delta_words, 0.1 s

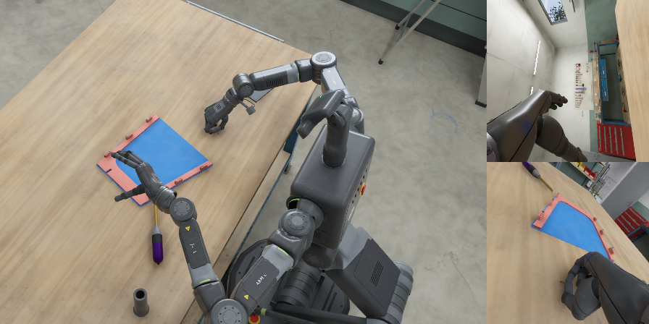R 88 1638 1328, 0 100 -6, -88 -3 -46, 0, tips 18 42 105, 20 52 106, 6 45 66, -10 42 58, -21 41 53. L -193 1304 871, -94 33 9, 8 48 -87, 96, tips 15 12 123, 21 -106 124, 4 -107 125, -13 -107 121, -27 -101 104. Base. Camera 1631, 10 80 59, 99 -12 0

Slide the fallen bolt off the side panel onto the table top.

R right 5 down 2 away 7 ccw 10 open 1t501500500i500499500m500500500r500500500l500501500 L right 0t500499500i500500500m501500500r500500500l499497499 B500500500
